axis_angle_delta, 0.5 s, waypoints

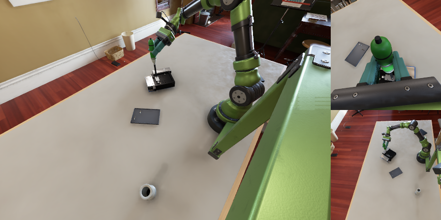R 484 9 216, 20 80 -57, 95 -30 -8, 31. Camera 28 444 537, 38 -45 -81, -76 -65 0

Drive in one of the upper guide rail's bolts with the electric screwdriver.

position: -0.2 -0.1 -0.2; rotation: 0.53 -0.84 -0.07 0.1; gripper: 0.0
